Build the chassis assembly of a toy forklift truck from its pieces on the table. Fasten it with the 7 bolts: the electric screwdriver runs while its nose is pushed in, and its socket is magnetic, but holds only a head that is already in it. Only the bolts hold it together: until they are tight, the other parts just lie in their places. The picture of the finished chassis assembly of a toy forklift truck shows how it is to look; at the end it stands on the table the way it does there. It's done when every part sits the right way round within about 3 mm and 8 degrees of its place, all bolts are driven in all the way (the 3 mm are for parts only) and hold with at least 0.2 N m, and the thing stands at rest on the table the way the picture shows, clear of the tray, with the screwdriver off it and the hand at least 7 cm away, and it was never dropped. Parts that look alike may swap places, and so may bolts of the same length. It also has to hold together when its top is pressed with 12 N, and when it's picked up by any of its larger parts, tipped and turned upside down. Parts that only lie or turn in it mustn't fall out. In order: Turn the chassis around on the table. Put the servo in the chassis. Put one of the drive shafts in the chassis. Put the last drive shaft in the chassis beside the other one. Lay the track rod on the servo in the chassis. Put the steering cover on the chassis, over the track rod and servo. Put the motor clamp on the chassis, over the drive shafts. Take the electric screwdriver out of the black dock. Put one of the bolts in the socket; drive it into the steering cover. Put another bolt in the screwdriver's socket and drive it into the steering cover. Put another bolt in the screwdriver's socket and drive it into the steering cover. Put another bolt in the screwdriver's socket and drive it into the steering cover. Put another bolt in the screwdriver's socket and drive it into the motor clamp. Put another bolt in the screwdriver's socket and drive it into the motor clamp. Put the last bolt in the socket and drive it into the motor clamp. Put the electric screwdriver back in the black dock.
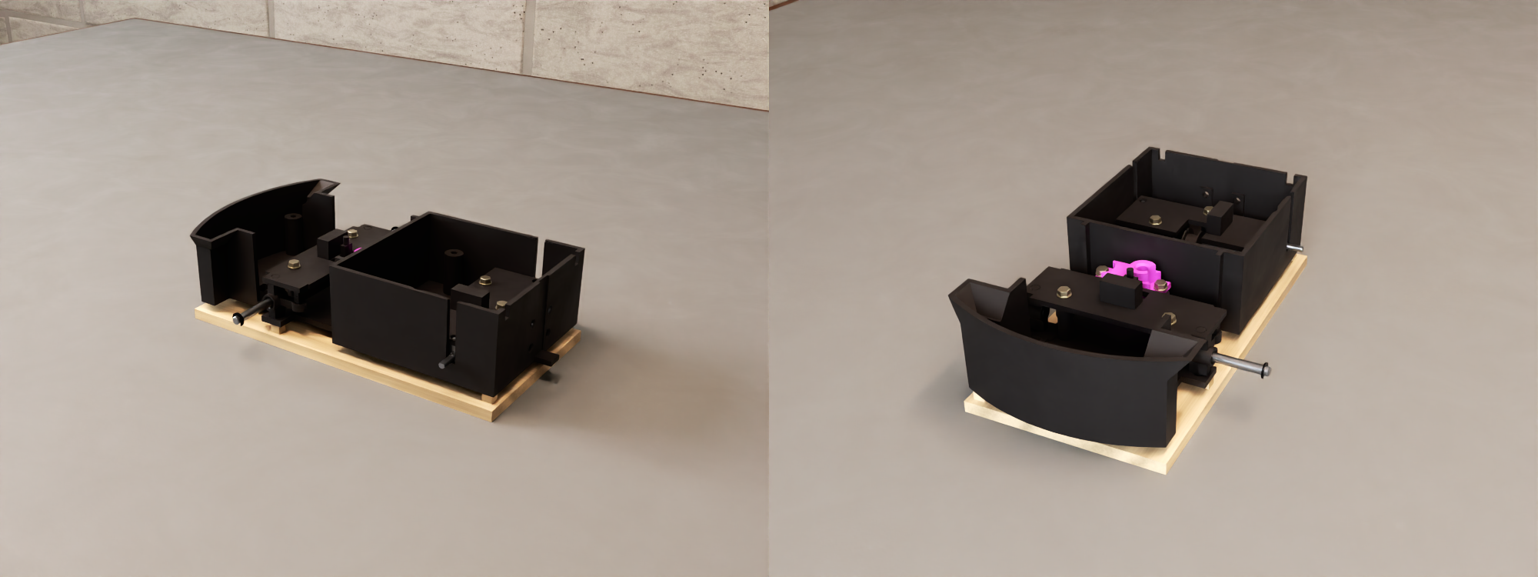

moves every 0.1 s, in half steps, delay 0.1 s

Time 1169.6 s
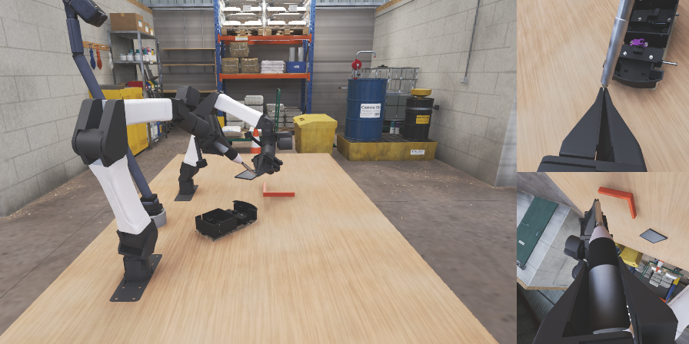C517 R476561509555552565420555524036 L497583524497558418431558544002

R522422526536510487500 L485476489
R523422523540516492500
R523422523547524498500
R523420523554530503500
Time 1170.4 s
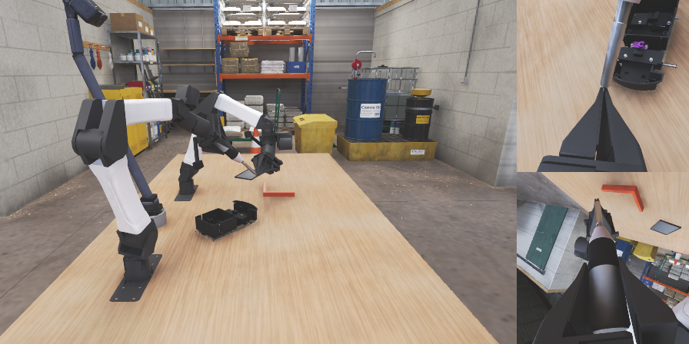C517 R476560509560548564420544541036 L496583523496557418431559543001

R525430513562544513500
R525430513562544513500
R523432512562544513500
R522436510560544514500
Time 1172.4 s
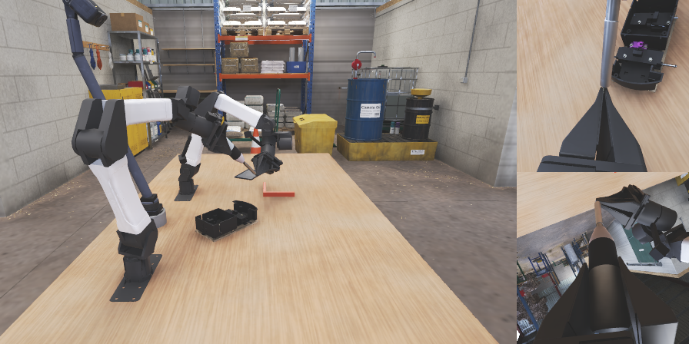C517 R478560508579544543468469590036 L496583523496557418431558543002

hold
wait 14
R512456503 L488480492
R514446507519506490500 L493486494496502500500
R513438510521504487500 L497494499499500498510
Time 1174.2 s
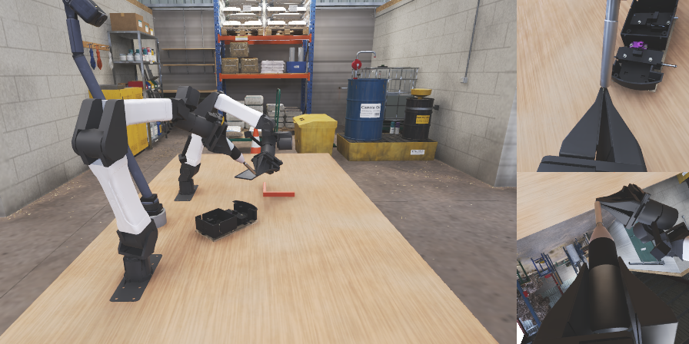C517 R478560508579545543469468590036 L496583523496557418431558543002

R514434512521502487500
L497496499
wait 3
L496494500
L493494509499504503500
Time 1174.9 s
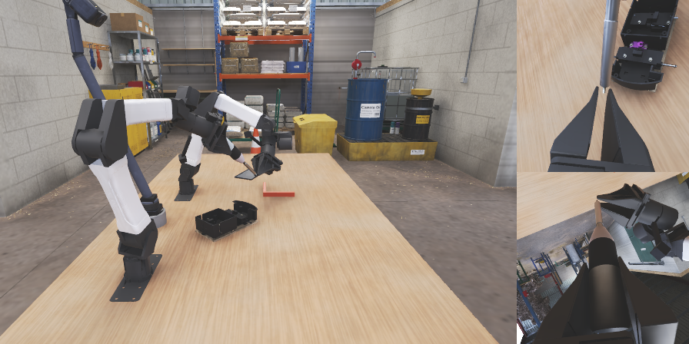C517 R478560508579545543469468590036 L496583523496557418432558543012

L493494520498504505500
L503488532
L516484539495500504500
L521486534494498502500
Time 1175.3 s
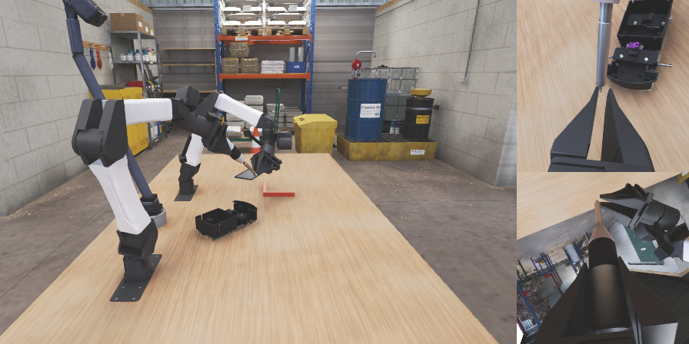C517 R478560508579545543469468590036 L497582527496557418432558544012

hold
hold
hold
hold
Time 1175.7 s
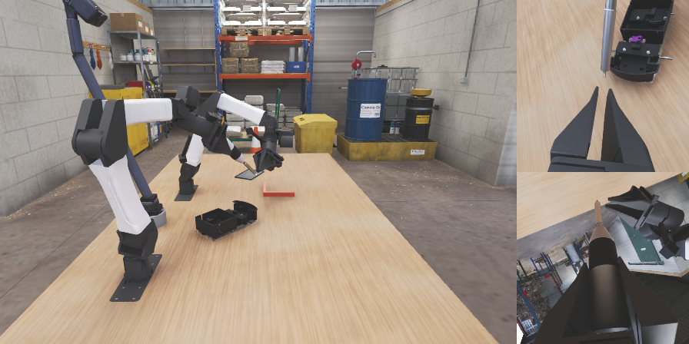C517 R478560508579545543469468590036 L498581530497557418431558543012

hold
hold
hold
hold
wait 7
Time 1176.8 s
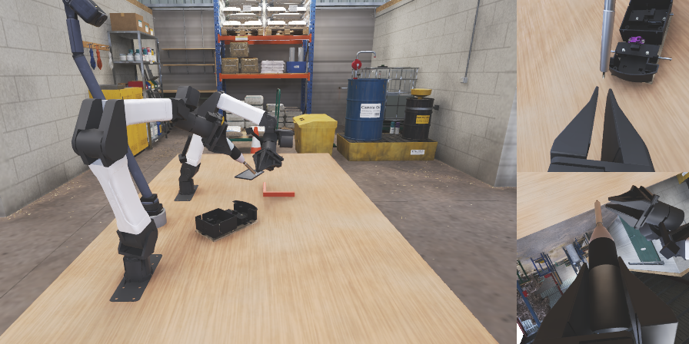C517 R478560508579545543469468590036 L498581530497557418431558543012

hold
hold
hold
hold
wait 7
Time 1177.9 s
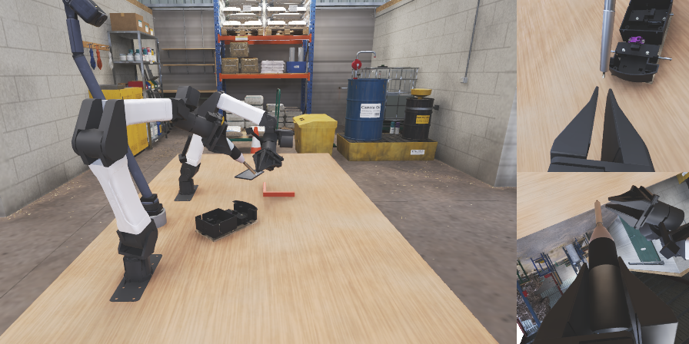C517 R478560508579545543469468590036 L498581530497557418431558543012

hold
R506436508519500488500
R490436502513492490500
R478436490506484493500
R476442473496478495500
R477444460490474498500
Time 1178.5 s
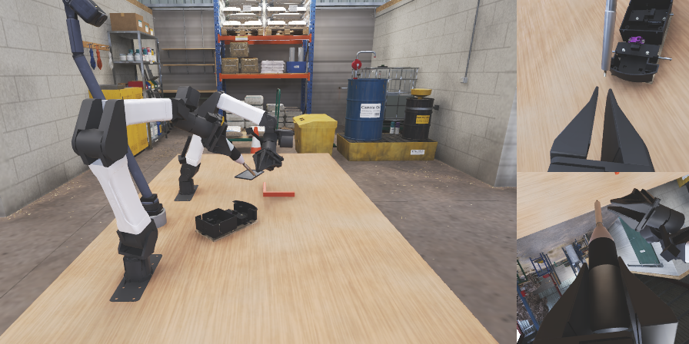C517 R477561507577547543467472590036 L498581530497557418431558543012

R480446454486470497500
R481452450484466498500 L503500497501504497500
R479462446480464500500 L503506488515512479500
R470470445477460503500 L500514474529520460500
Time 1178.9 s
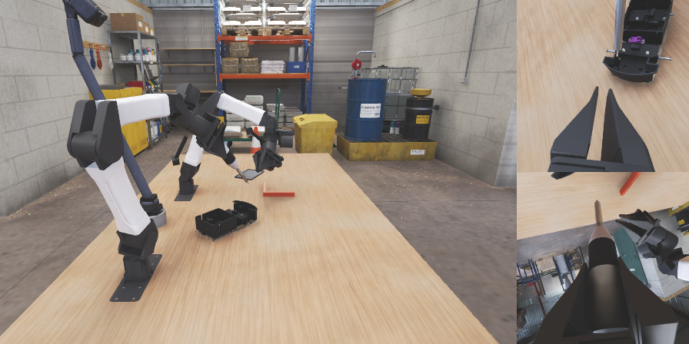C517 R473562499569558545456484588036 L498581529496557418432559544012

R462474447478456505500 L490526452540532446500
R458474446481454506500 L479536431545542437497
R455474445483452507500 L472542423545548433500
R451474445484452509500 L470546424543548432497
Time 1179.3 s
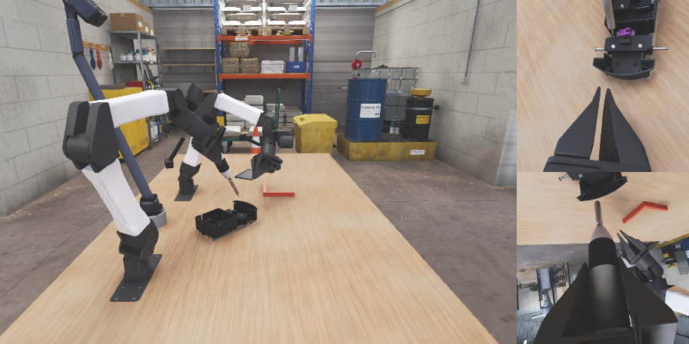C517 R468566490555571544442495581036 L493587519493571429453560565007

R447472446487450510500 L477550425540546431500
R445470447489450511500 L477550425536544431500
R448466450493454509500 L469546426530544433500
R457462455499460507500 L465538432524540440500
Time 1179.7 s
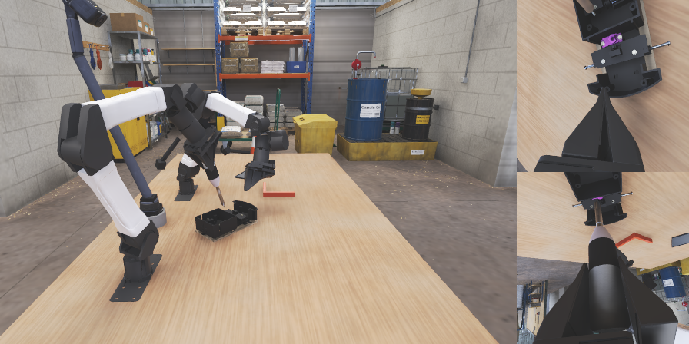C517 R462568483541580544429498570036 L486594507496581442482557580000

R468460466503468503500 L467528447518534449500
R480460478 L475516463511524460500
L492506482
L504498494501506478500
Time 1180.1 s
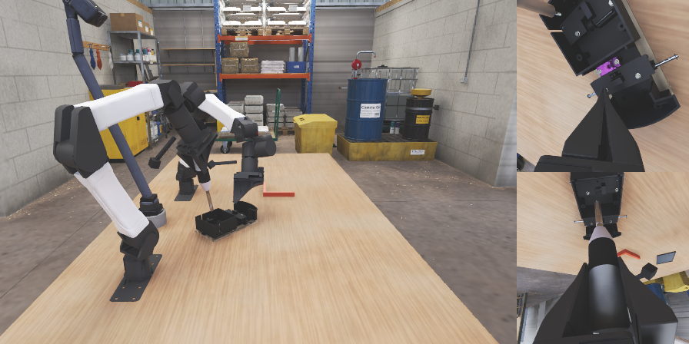C517 R458568476531585544421496562036 L478600498501586449507550586000

hold
R504460509516494491500
hold
hold
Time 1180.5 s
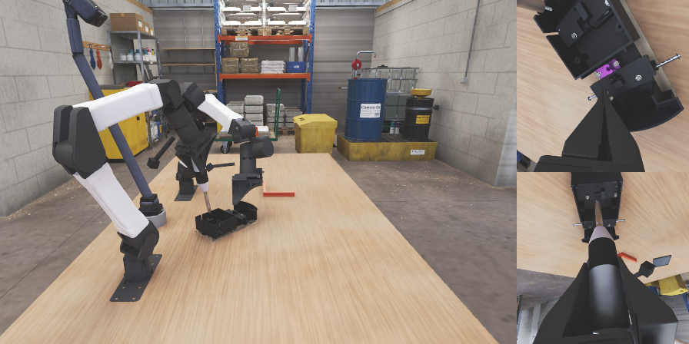C517 R457568476529585544420496560036 L478601498503587450510549587000

L508486503
hold
hold
hold
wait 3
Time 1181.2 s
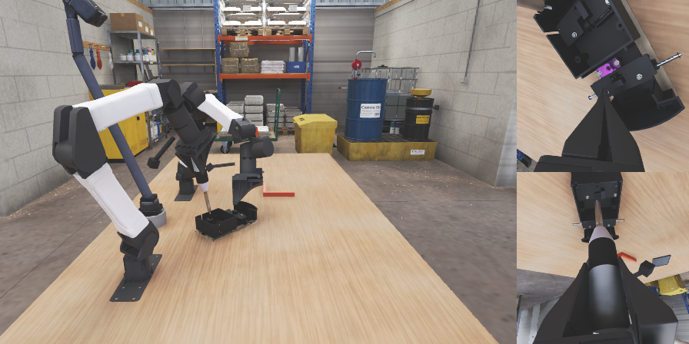C517 R457568476528585544420496559036 L478600498503587450510549586000

hold
hold
hold
hold
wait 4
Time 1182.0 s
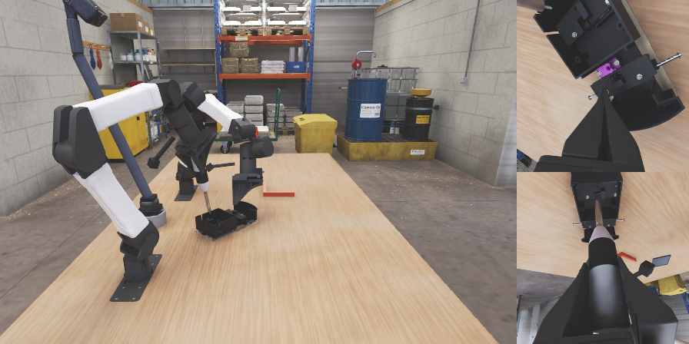C517 R457568476528585544420496559036 L478600498503587450510549586000

hold
hold
hold
hold
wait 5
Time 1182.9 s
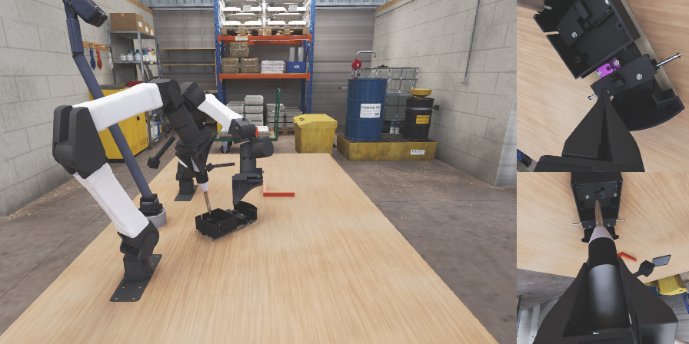C517 R457568476528585544420496559036 L478600498504587450510549586000

hold
hold
hold
hold
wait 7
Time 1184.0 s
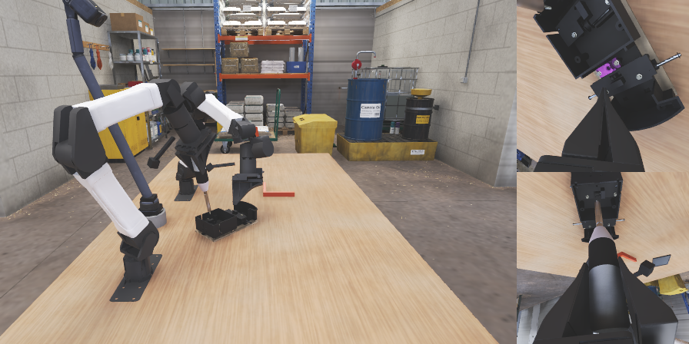C517 R457568476528585544420496559036 L478600498504587450510549586000

hold
hold
hold
hold
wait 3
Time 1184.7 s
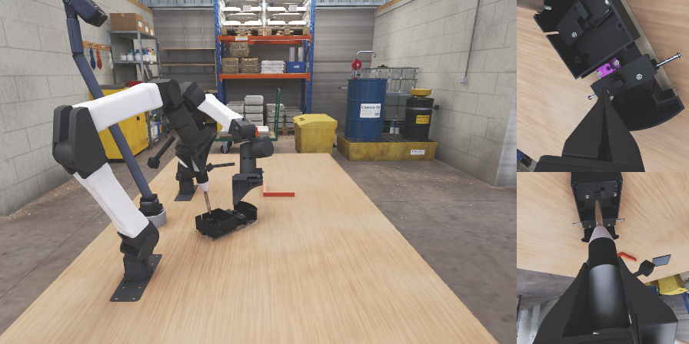C517 R457568476528585544420496559036 L478600498504587450510549586000

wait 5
R509470516518498490500 L508498499497500493500
R514478527521500489500 L511512495494498501500
R511488532 L509526496494498502500
R507498536524498490500 L506538498496496506500
R504508535 L502544499
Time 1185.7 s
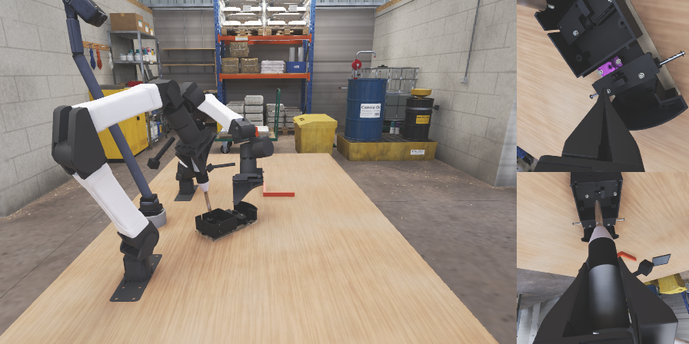C517 R457569476529584545420496559036 L479601497505586449510550586000

R503510532521498493500 L498546501499496509500
R503506532 L496550506502496510500
R506500530520498491500 L492556512508496509500
R506492530520498491500 L492560521513496510500
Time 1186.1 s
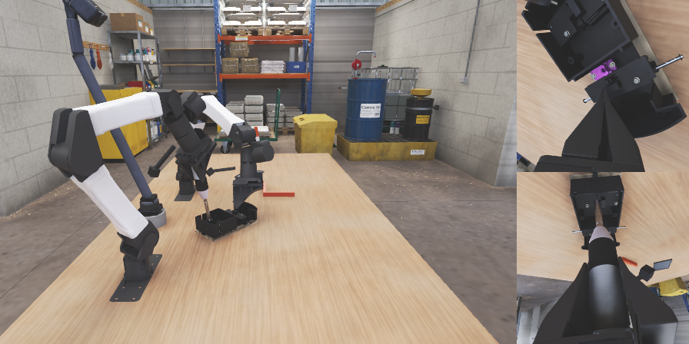C517 R456575476528585544420495559036 L478606498503587450509549587000

R506486530 L491564525517496510500
L490572533522496510500
L489578540526496511500
L489582541
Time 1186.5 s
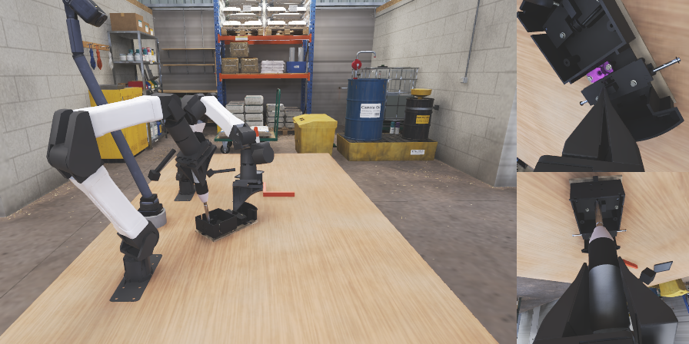C517 R456577476527585544420495559036 L478607499503587451508549587000

L488580542526496511500
hold
R505476528
hold
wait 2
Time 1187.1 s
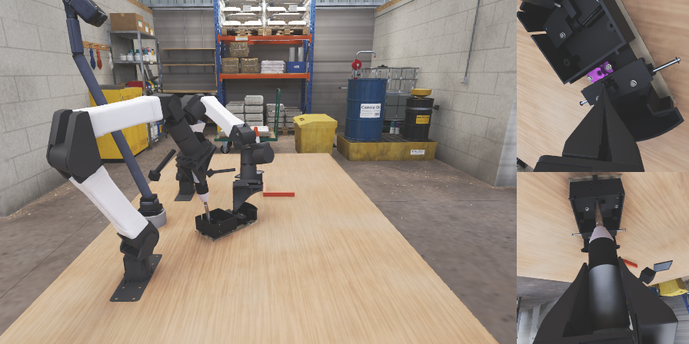C517 R456577476528585545420495559036 L478607499503587451508549587000

hold
hold
hold
hold
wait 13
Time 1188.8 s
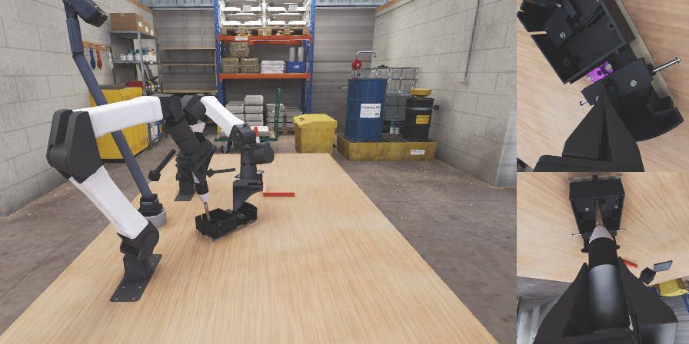C517 R456577476528585545420495559036 L478607499503587451508549587000

hold
hold
hold
hold
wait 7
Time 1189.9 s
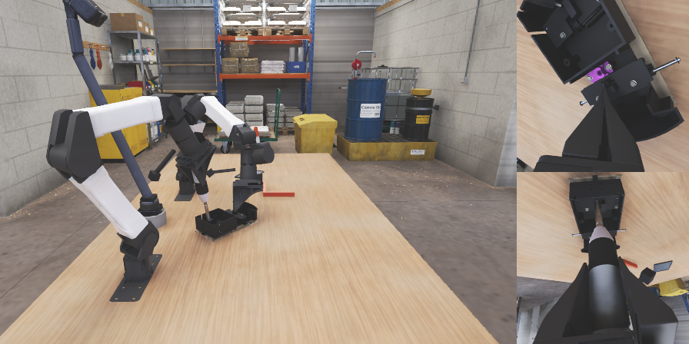C517 R456577476528585545420495559036 L478607499502587451508549587000

hold
hold
hold
hold
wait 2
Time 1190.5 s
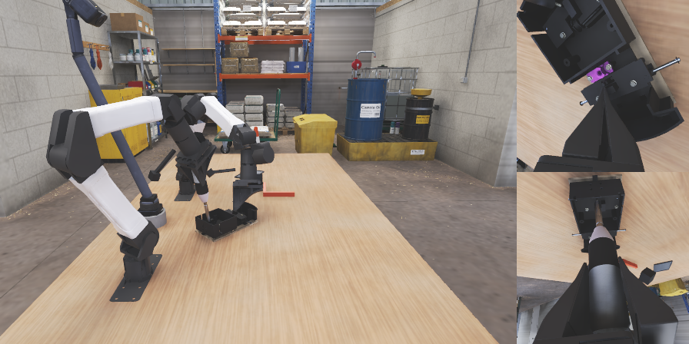C517 R456577476528585545419495559036 L478607499502587451508549587000

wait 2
R512472528520500491500
R517470525519504490500
R520468526
R521468528519506490500
hold
R518466532521504489500
R515468526517502489500
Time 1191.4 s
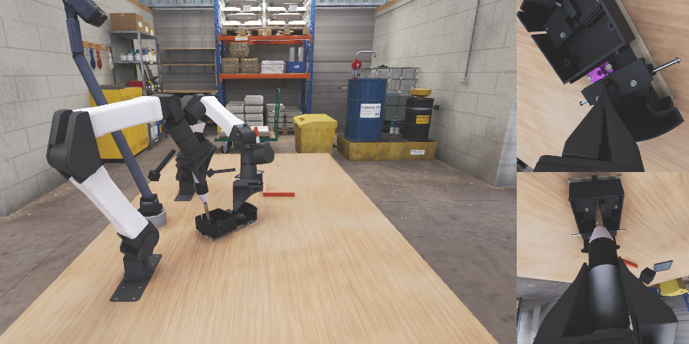C517 R456577476528585545420495560036 L478607499502587451508549587000

R515472520515500489500
R514472518
hold
hold
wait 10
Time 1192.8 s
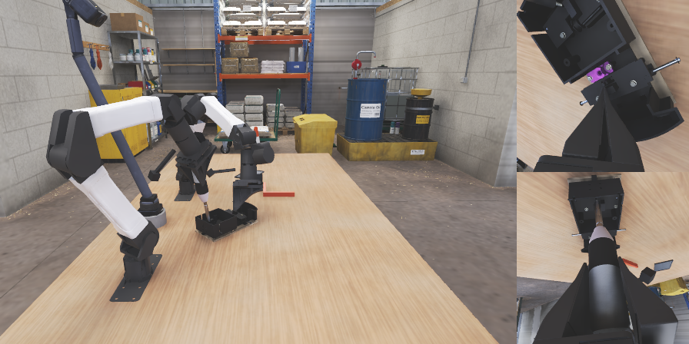C517 R456577476528585545420495560036 L478607499502587450508549587000

hold
hold
hold
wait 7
L489580541528496510500
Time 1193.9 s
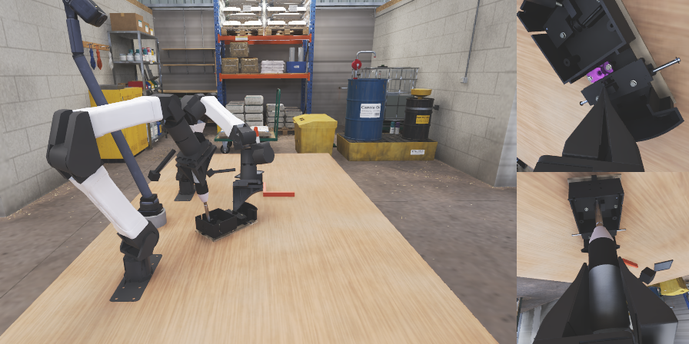C517 R456577476528585545420495560036 L478607499502587450508549587000

hold
hold
hold
hold
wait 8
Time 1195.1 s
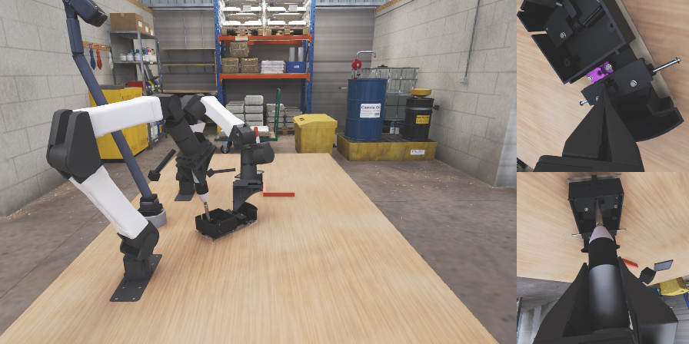C517 R456577476528585545420495560036 L478607499502587450508549587000

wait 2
R515472520
R520470522516498487500
R523468523515496485500
R524468525
R524468527516496482500
hold
R522468526
R518470521514498487500
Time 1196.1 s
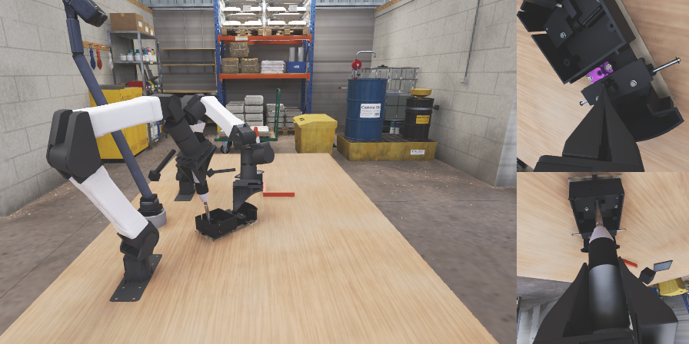C517 R456577476528585545420495560036 L478607499502587450508549587000

R513474516513500490500
hold
hold
hold
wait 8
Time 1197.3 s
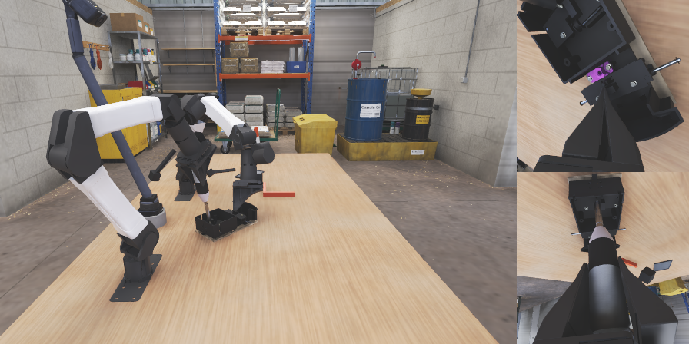C517 R456577476528585545420495560036 L478607499502587450508549587000

hold
hold
hold
hold
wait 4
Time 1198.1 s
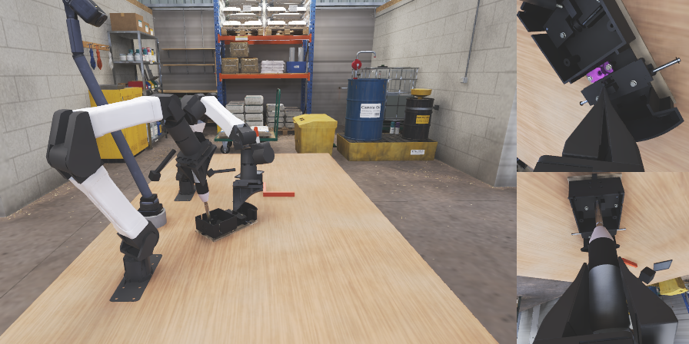C517 R456577476528585545420495560036 L478607499502587450508549587000

hold
hold
hold
hold
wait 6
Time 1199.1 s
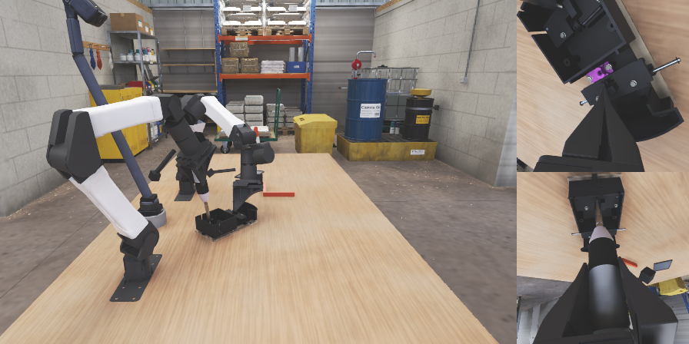C517 R456577476528585545420495560036 L478607499502587450508549587000

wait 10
R513474516
R516480517509500492500
R517486519508500494500
R513492516503500497500
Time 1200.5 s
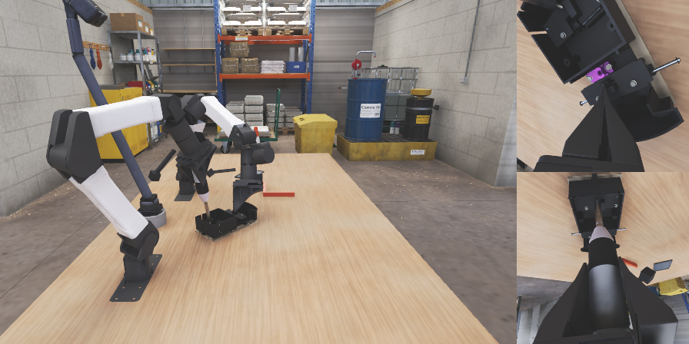C517 R456577476528585545420495560036 L478607499502587450508549587000

R508498509498500501500
R499502498495500504500
R490502487492500508500
R486500482492500508500
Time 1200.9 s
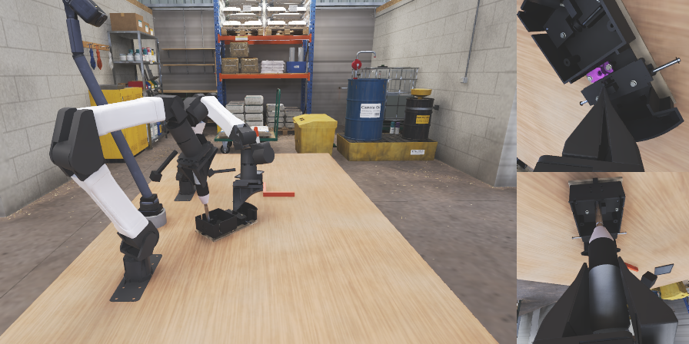C517 R457578476527587542420496560036 L478607499502587450508549587000

R484500477491500508500
R480502474489500511500
R478504473
hold
hold
R478504473
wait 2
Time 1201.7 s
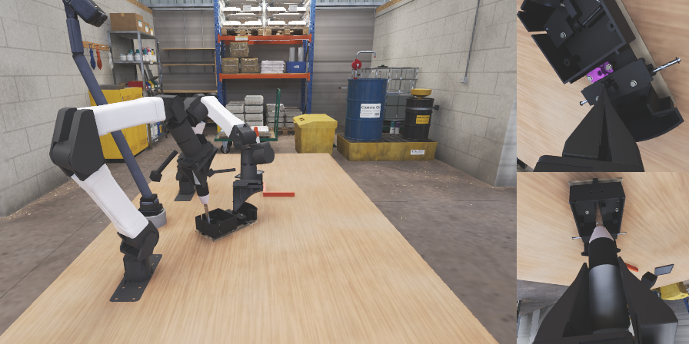C517 R457579476527587542420496560036 L478607499502587450508549587000

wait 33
R478504473489500511500
hold
hold
hold
hold
hold
R478504473488500512500
R479504472486500513500
R479504472484500513500
R484504477484498513500
R487502479482498514500
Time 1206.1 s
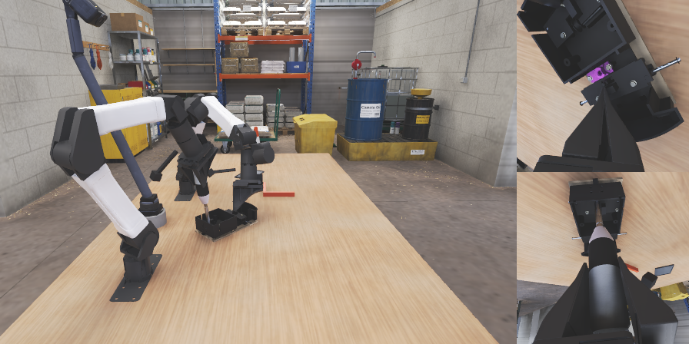C517 R457579476527587541420496560036 L478607499502587450508549587000

R489500485
R491500489484496513500
R492498491485496515500
R493496494
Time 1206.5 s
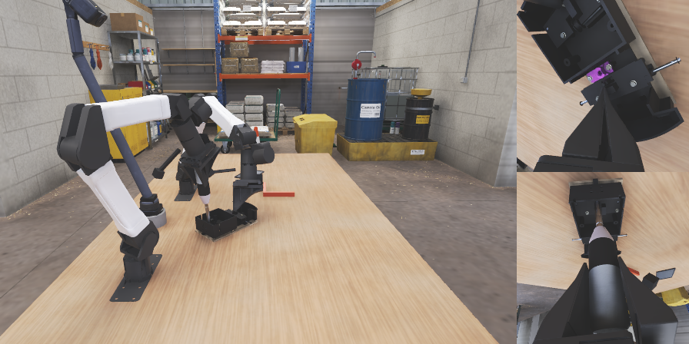C517 R458579478524589538420496560036 L478607499502587450508549587000

R494492496488496514500
R497492497
R500488500491496510500
R502488504491496510500
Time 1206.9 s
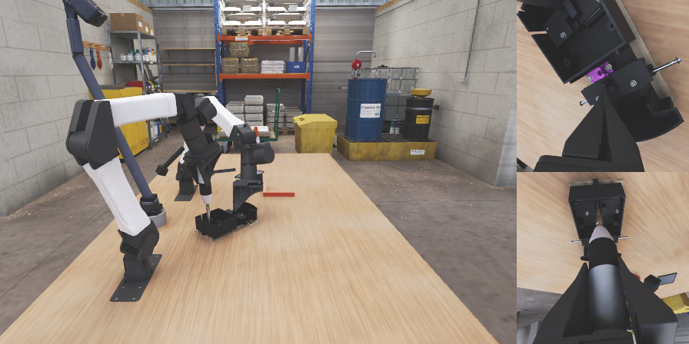C517 R459579479521591535420496559036 L478607499502587450508549587000

R501492502491496510500
R497498497489496511500
R492504491488498512500
R487512484487498514500 L489580541
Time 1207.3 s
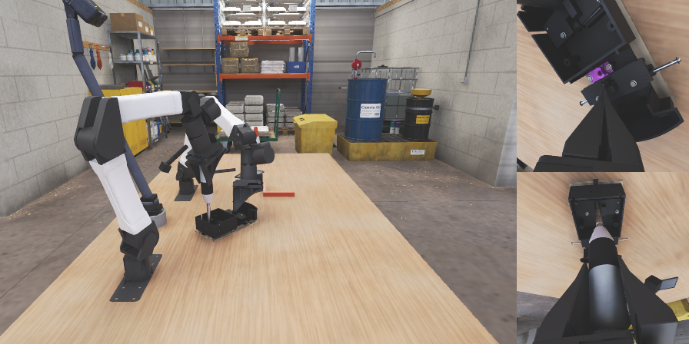C517 R460578480519593532419496559036 L478607499502587450508549587000

R480524474481498517500
R472536464478498520500
R469544459474498522500
R469550457475498524500
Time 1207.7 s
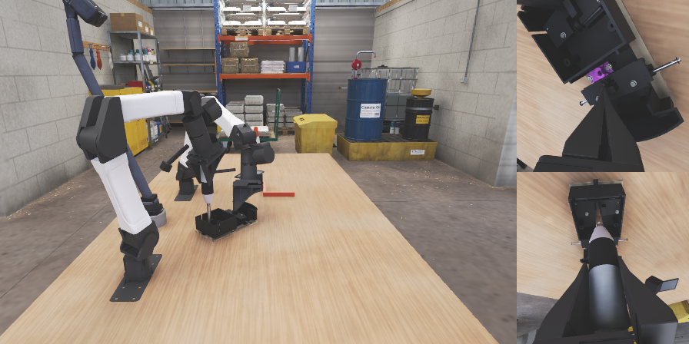C517 R460579481518593531419496559036 L478607499502587450508549587000

R469552459
R470548461476498521500
R468544461478498520500
hold
